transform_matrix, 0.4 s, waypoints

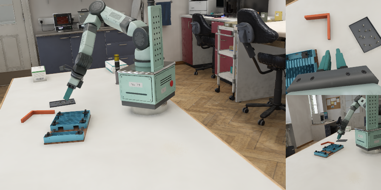R 400 186 847, 44 26 -86, 51 -86 0, 20. Camera -783 1411 1347, 48 -83 -30, -87 -48 -6
matrix: 0.739 0.510 0.439 0.400 0.438 -0.860 0.262 0.186 0.511 -0.001 -0.859 0.847; gripper: 0.020

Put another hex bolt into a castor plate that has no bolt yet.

matrix: 0.614 0.254 0.747 0.478 0.160 -0.967 0.198 0.147 0.773 -0.002 -0.635 0.837
